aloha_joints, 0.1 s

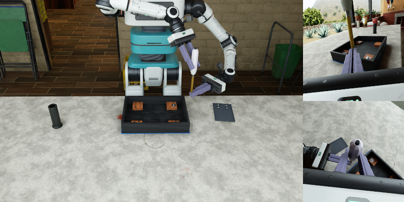R joints 111 0 -102 99 -110 57 -108, 462 180 258, 50 41 -76, 64 -77 0, 28. L joints -11 46 -11 100 136 -42 80, 456 187 100, 55 -83 -10, -83 -55 0, 2. Torso joints 354. Base. Camera 1538 -31 781, -83 1 -56, 1 100 0
[-0.187, 0.803, -0.188, 1.740, 2.371, -0.727, 1.397, 0.01, 1.935, -0.008, -1.781, 1.733, -1.924, 0.988, -1.878, 0.22, 0.354, 0.000, 0.000, 0.000]

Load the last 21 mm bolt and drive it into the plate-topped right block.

[-0.228, 0.784, -0.166, 1.774, 2.371, -0.678, 1.384, 0.00, 1.938, -0.028, -1.783, 1.726, -1.933, 1.016, -1.825, 0.00, 0.354, 0.000, 0.000, 0.000]
